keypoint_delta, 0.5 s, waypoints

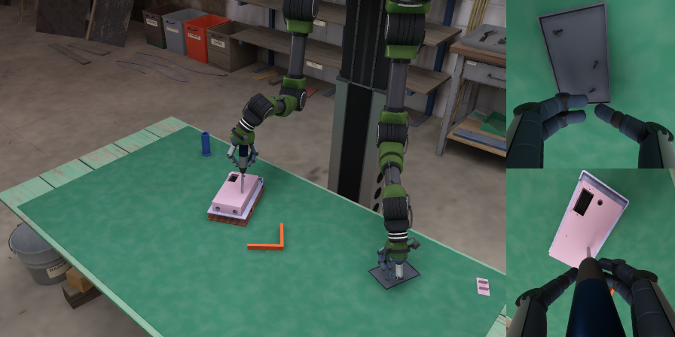R -50 1001 1567, -1 100 0, 95 1 30, 26, tips 0 -24 144, 12 19 146, -12 19 146. L 433 1187 1168, -9 99 9, 25 11 -96, 9, tips 0 14 129, 12 -12 131, -12 -13 131. Base. Camera 1231, -1 55 84, 100 1 0

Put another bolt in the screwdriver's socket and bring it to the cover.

R501497501515500505486500496t500520493i500482493m500484494 L500500500499499505501500496t500500500i500500500m500501500 B500500500
